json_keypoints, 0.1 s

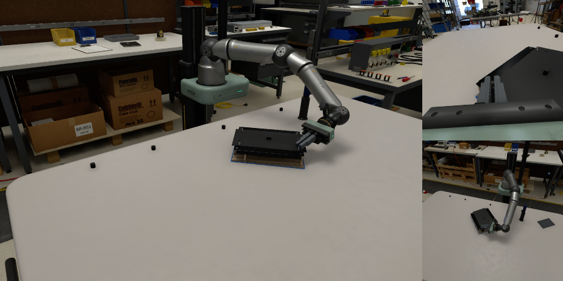R 715 -90 70, 0 -96 -29, -100 0 0, 6. Base. Camera 1297 -916 576, -72 52 -46, 59 81 1
{"arm": {"points": [715.8, 24.8, 104.8, 728.3, -90.1, 70.0, 702.4, -90.0, 69.9]}, "base": [0.0, 0.0, 0.000]}

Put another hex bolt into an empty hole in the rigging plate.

{"arm": {"points": [715.5, 29.0, 93.7, 725.2, -88.4, 69.0, 705.2, -88.4, 68.9]}}
